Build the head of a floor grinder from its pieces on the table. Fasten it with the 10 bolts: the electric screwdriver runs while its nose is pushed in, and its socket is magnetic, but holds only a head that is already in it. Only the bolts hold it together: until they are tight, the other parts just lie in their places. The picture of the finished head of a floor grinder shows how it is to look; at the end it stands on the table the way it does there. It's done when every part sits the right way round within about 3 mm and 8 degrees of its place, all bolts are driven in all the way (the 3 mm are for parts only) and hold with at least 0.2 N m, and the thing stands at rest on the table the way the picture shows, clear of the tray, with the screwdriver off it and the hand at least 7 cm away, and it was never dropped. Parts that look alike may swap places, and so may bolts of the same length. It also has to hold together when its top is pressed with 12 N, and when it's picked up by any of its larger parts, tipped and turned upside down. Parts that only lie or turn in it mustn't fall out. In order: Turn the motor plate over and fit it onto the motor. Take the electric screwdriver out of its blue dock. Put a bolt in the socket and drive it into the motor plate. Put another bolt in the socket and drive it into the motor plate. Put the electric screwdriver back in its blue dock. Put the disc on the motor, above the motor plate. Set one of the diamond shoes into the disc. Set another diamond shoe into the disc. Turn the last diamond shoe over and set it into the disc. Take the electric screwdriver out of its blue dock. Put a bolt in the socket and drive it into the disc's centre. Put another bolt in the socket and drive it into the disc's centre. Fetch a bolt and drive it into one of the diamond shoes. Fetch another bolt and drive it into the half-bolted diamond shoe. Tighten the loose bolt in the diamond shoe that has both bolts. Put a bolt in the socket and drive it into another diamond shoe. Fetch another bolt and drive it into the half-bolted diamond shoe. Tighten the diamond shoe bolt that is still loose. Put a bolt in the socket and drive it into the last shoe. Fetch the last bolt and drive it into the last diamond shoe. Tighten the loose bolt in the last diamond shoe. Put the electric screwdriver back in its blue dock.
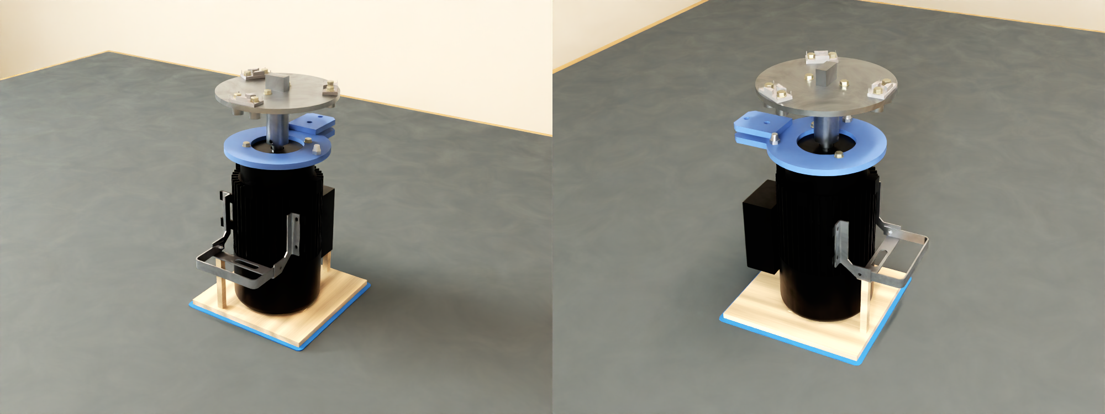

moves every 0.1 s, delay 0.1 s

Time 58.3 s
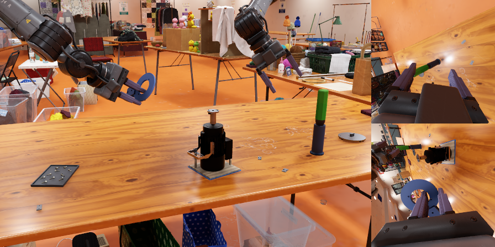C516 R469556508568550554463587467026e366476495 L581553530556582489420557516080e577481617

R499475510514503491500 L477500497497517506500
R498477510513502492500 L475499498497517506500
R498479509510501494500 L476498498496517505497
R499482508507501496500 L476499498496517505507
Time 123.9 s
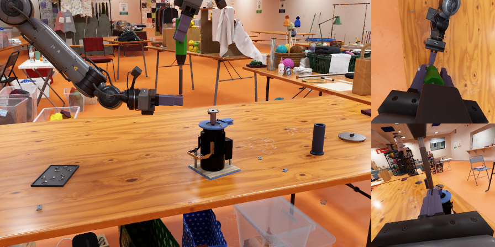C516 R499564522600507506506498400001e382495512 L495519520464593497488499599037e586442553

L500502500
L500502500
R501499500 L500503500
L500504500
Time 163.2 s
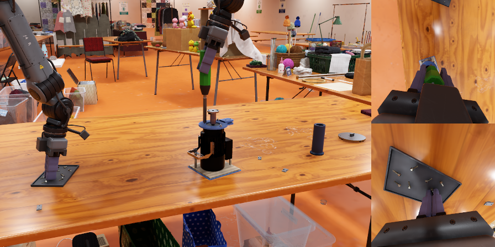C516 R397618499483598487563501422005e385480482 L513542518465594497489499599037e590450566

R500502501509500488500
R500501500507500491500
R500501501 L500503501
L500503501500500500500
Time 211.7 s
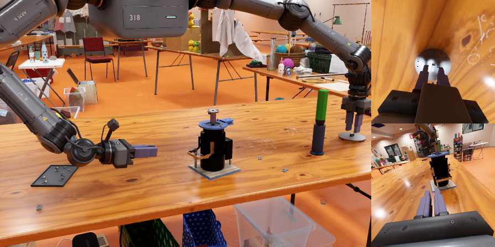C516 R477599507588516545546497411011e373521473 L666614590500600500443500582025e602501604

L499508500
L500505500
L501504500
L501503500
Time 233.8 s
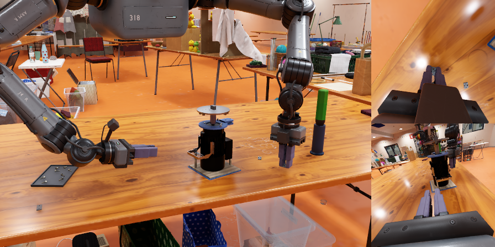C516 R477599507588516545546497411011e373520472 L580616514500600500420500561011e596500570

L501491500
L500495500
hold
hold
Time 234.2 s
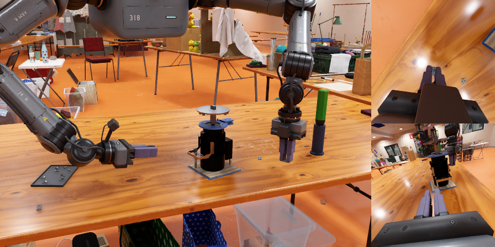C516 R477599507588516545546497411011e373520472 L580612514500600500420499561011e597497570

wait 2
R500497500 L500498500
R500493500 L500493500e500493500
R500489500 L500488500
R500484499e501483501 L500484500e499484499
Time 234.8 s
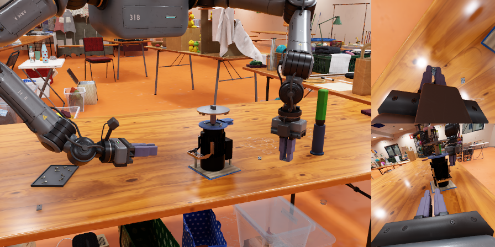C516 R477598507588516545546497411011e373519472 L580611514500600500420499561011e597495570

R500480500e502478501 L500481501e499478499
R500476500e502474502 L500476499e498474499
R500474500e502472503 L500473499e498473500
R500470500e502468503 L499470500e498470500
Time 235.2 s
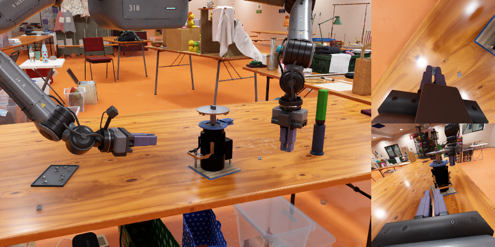C516 R477589507588516545546497411011e372510472 L580602514500600500420500561011e597486570

R500467500e503464503 L500468501e498467500
R500465500e504462505 L501465500e497465500
R501465499e505460507 L500464499e496464500
R500464500e506458508 L500464500e496464501
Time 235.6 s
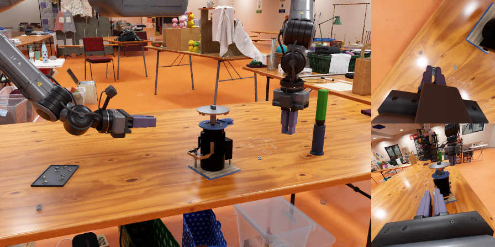C516 R477574507588516545546497411011e371497471 L580587514500600500421500561011e598472570

R500464500e508457510 L500464500e495464501
R500466500e509457512 L500465501e494465501
R501467500e510457514 L499467500e494467501
R500469500e510458516 L500469500e493469501
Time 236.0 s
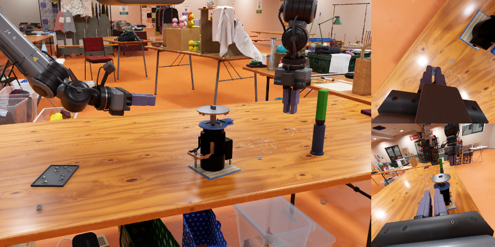C516 R477558507588516545546497411011e370482469 L580571514500600500421500561011e598455570

R500472500e511460517 L500472500e493472501
R500475500e512463518 L500475500e493475502
R500479501e512466519 L500479500e493479502
R500484501e512471519 L500483500e493484502
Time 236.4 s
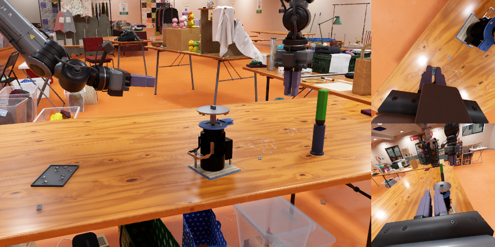C516 R477545507588516545546497411011e370469468 L580558514500600500421499561011e598442570

R501488500e512475519 L500488500e493488502
R501493500e511480518 L500493500e493492502
R500498500e511485516 Le494497502
Re509489514 Le494500502
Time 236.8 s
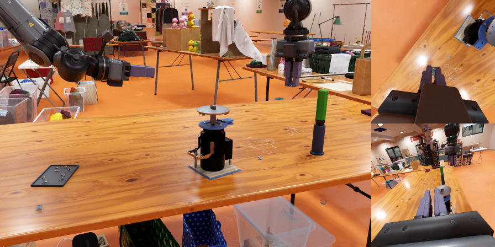C516 R477539507588516545546497411011e371463469 L580553514500600500420499561011e598437570

Re507492512 Le495500502
R500500500e505494509
Le498500502
hold
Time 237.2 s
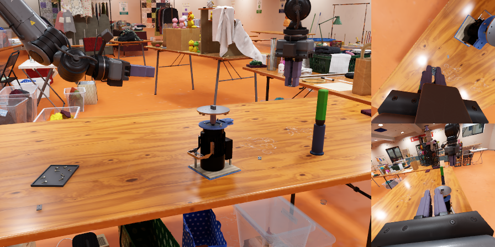C516 R477539507588516545546497411011e372461472 L580553514500600501421499561011e597436569

hold
L499498500
L495499500
L488501499
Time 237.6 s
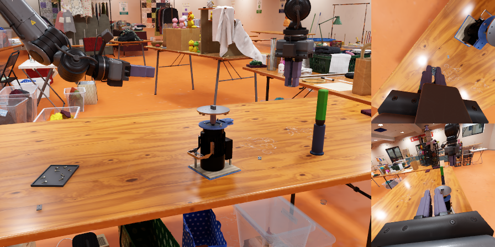C516 R477539507588516545546497411011e373461472 L580553514500600500420499561011e597437570

L478503499500498500500
L469504499500496500500
L460505499500495500500
L453505499500494500500
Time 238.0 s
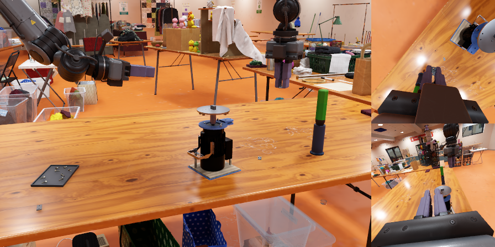C516 R477539507588516545546497411011e373461472 L571554513500600500419500558011e595439568

L450506498500493500500e485512480
L450507498500493500500
L451507498500494500500
L455508499500494500500
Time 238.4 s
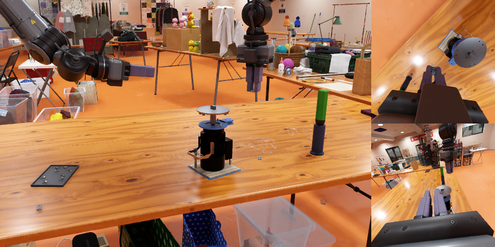C516 R477539507588516545546497411011e373460473 L549557513500600500413500550011e589445559

L466511500500496500500
L477515499500498500500
L488519500e489511493
L495520501
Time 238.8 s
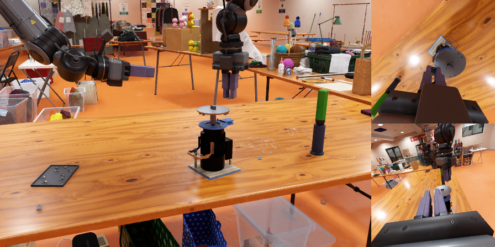C516 R477539507588516545546497411011e373460473 L533562512500600500410500544011e581453553

L498516501
L499511500
hold
hold
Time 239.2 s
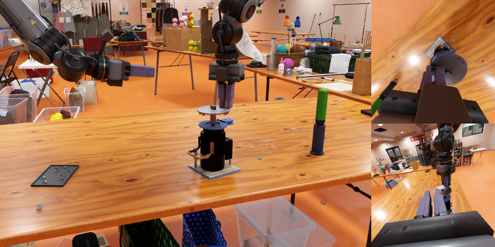C516 R477539507588516545546497411011e373460472 L532569513500600500410500544011e578457552

hold
L500500500
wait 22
L500501500500499500500
L500502500
L500503501
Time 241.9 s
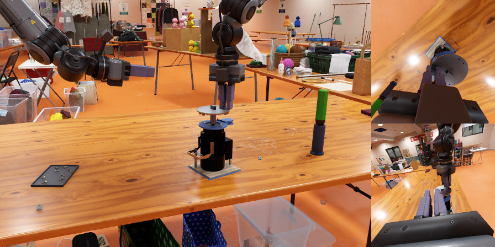C516 R477539507588516545546497411011e373460472 L532569512500600500410500543011e578457552

L501503501
hold
hold
hold
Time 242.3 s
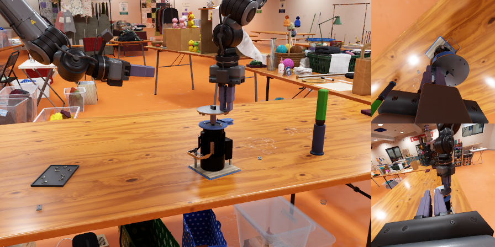C516 R477539507588516545546497411011e373460472 L532571513500600500410500543011e578457552

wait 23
L500500500500500500514
L500500500500500500509
hold
hold
hold
hold
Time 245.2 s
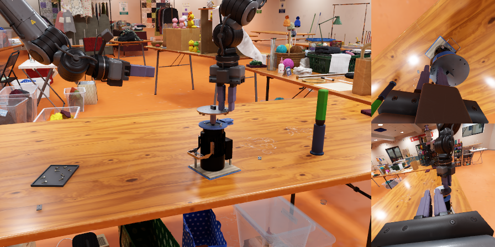C516 R477539507588516545546497411011e373460472 L532571513500600500410500543020e578457552

L500498500
L500494500
L501488500
L503482499
L510484498
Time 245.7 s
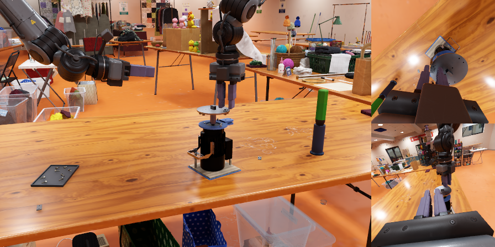C516 R477539507588516545546497411011e373460472 L532568513500600500410500543020e579456553

L521495498500499500500
L532508500500497500504e511495511
L540517501500495500500
L543524505500494500500
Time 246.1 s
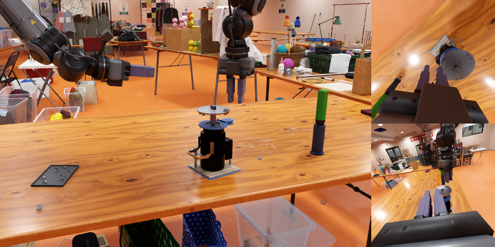C516 R477539507588516545546497411011e373460472 L541565512500600500409500541020e583453556

L540530512500493500500
L535534518500493500506
L527536523499494500500e502514518
L519538527499494500497
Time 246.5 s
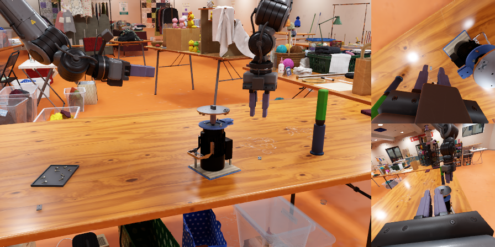C516 R477539507588516545546497411011e373460472 L559578517500600501405500532026e586457564

L513540532499494500500
L507540534500494500500
L502540533500495500500e491522513
L499540527499497500500
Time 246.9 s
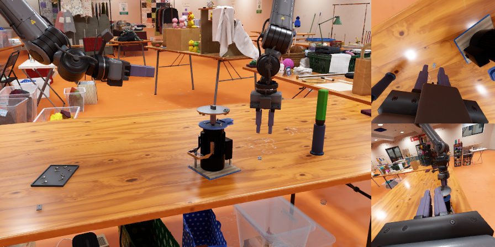C516 R477539507588516545546497411011e373460472 L565596531500600500403500523026e585465572

L499537518
L500530510500499499500
L500519503
L500510500
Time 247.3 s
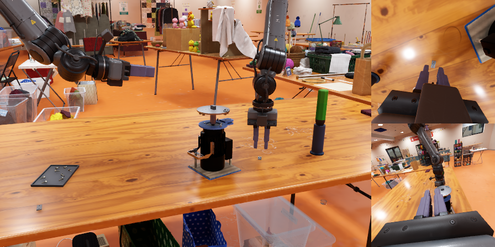C516 R477539507588516545546497411011e373460472 L565612540500600500402500519023e578475574

L501504500
hold
hold
hold
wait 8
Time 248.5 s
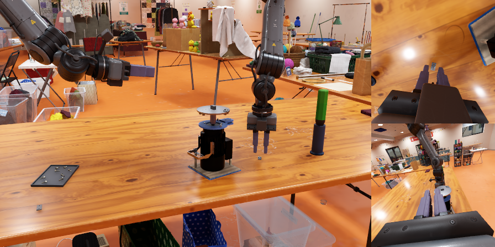C516 R477539507588516545546497411011e373460472 L565615540500600500402500519023e575477574

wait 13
L500501500
L500505500
L499509501
L499511501500500501500
L500509501
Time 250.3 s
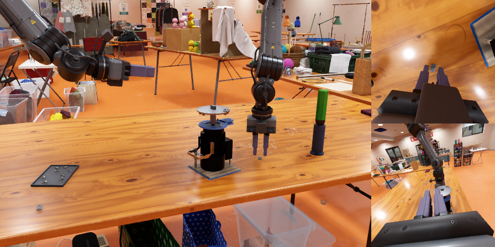C516 R477539507588516545546497411011e373460472 L565618540500600500402500519023e573479573

L500506500
L499504500
L500503500
hold
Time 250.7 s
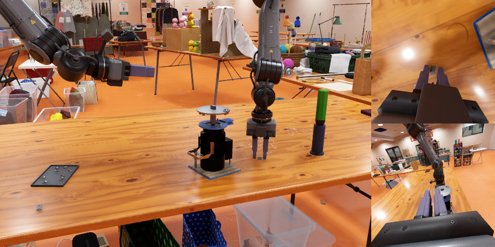C516 R477539507588516545546497411011e373460472 L565620540499600500402499519023e570481573

hold
L500500500500500500477
hold
hold
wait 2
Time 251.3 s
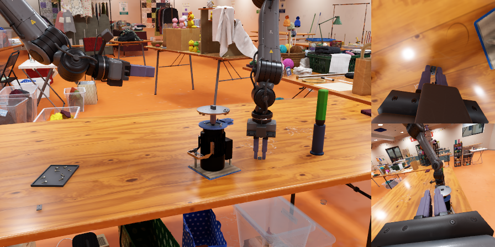C516 R477539507588516545546497411011e373460472 L565621540500600500402500519012e570482573

hold
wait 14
R499501500
R496504497500500501500 L500495500
R492507495501500502505 L499489500e511490499
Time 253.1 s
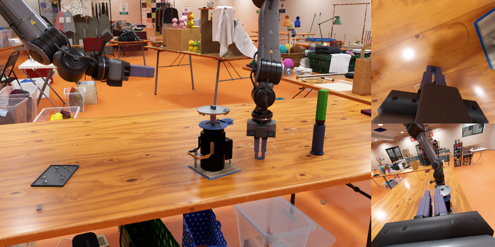C516 R477540507588516545546497411011e373460473 L565620540499600500402499519011e570482573

R488511492502501505500 L497481499500501500500
R484516490504502509500 L494472499500503500500
R482517489505502512500 L489463498500508500500
R483517489506503515500 L485457496500512500500
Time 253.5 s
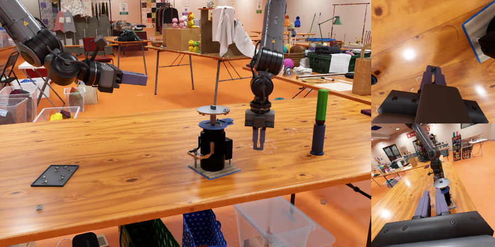C516 R471545503587523544544506410016e372459473 L563610540500600499403500523011e578475574

R483517488506504516500 L483455494501515500500e521471495
R482518488506504517500 L483455494501517500500
R482518488506505517500 L482456495500518500500
R482517489506506516500 L482459495500518500500e510475491
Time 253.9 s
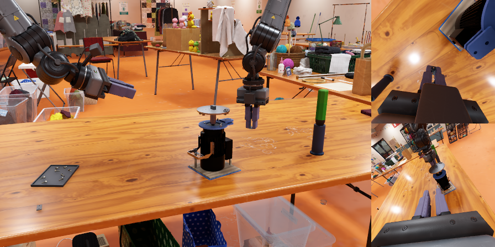C516 R463553498581540542535525410016e369456472 L555590537500600499411500545011e587463573

R481518489506507516500 L482463496501518500500
R482517488506507516500 L483467495501518500500
R482517489505507516500 L483470495501518500500
R482517489505508516500 L484472495500518500500
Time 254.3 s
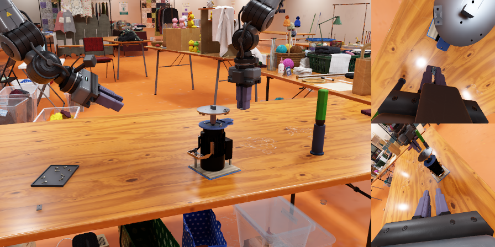C516 R455561493574555539517540410016e368453472 L547573535500600500427500568011e591453570

R481517488505509516500 L483475495500518500500e499485485
R482517488504509516504 L483479496501518500500
R482517488503509515500 L483483496501517500500
R481517489503510515500 L483486496500517500500
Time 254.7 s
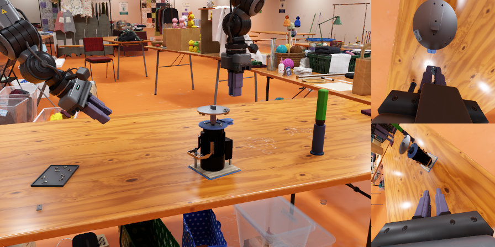C516 R447568488563570533494548412016e367452472 L539563532500600500448500586011e591446563

R480518489503511515500 L484488495500518500500
R480517488503511515500 L484491495500518500500e492493483
R482517488502511515500 L485495496500516500500
R482517487501512514500 L487498496500515500500
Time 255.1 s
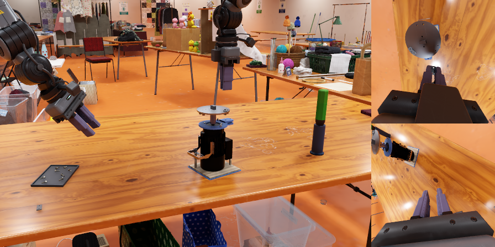C516 R438576483551582528468548418020e367452472 L532558530500600500474500596011e588443556

R481516488501512514500 L488500497500512500500
R480516489501512514500 L488502497500509500500
R480517488500513513500 L486508496500506500500
R480517488500513513500 L484514496500504501500
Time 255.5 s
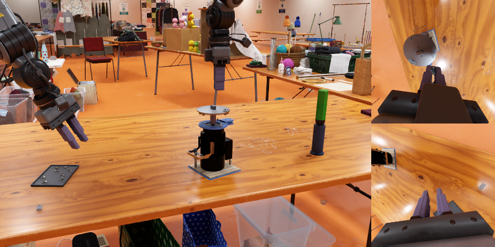C516 R430584477537591520444539427020e368453472 L526559529500600500490500600011e584444551

R480516488499513513500 L487519497
R481516488498513513505 L494521498500500500500
R480516489498514513500 L498517500
R481516488497514512500 L500512500
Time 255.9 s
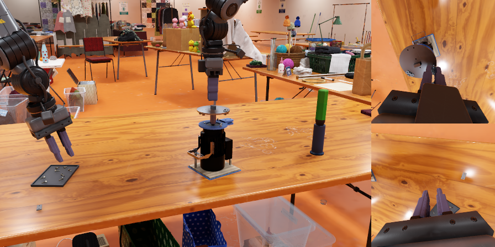C516 R421591472522597513424525441020e370456472 L522567528500600500493500600011e578450548

R481516488497514511500 L501506500
R480517489496514511500
R479521487496513511500
R479526487496511509500
